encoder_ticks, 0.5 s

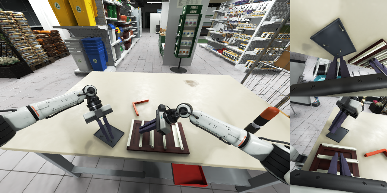R joints 54 30 -68 91 -88 55 -46, 468 46 38, 0 75 -66, 100 1 0, 9. L joints 69 45 -79 75 -66 96 70, 412 208 37, -48 -42 -77, 66 -75 0, 11. Torso joints 298. Base. Head 4 38. Camera 156 6 520, 79 5 -61, 7 -100 0
2666,2391,1275,3086,1049,2671,1526,9,2827,2558,1152,2900,1295,3142,2843,11,298,0,0,2048,2093,2480

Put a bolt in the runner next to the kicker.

2666,2390,1273,3084,1047,2673,1527,9,2817,2544,1146,2877,1284,3140,2815,11,298,0,0,2048,2093,2480
